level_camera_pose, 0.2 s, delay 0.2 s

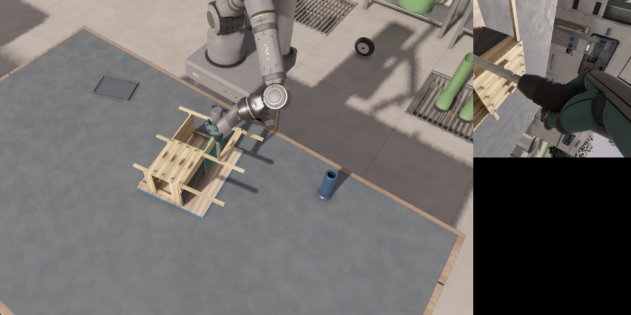R -65 882 764, -64 56 52, -61 4 -79, 0, tips 13 41 102, 17 46 102, 4 36 104. Base. Camera 1138, 1 81 59, 100 -1 0
R484721441436556552439504421000t500500500i500500500m500500500 B500500500

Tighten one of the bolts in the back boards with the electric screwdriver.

R484716441436556553439504421000t505514493i499489495m500502501
